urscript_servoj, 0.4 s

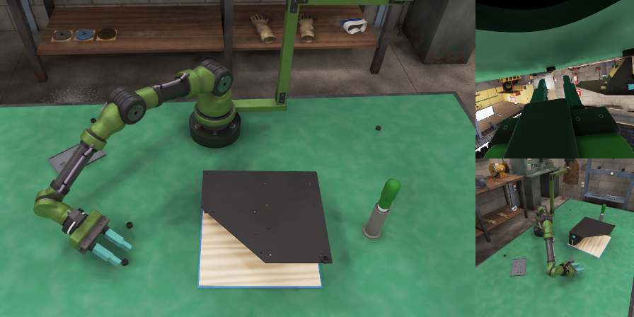R joints 47 71 -3 56 26 110 13, 471 -253 38, 45 79 -41, -87 50 0, 34. Camera 1041 -29 1005, -67 7 -74, 8 100 3
servoj([0.8279, 1.2359, -0.0520, 0.9853, 0.4620, 1.9254, 0.2215])
rq_move(162)

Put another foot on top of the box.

servoj([0.8262, 1.2746, -0.0501, 0.9567, 0.4691, 1.9143, 0.2204])
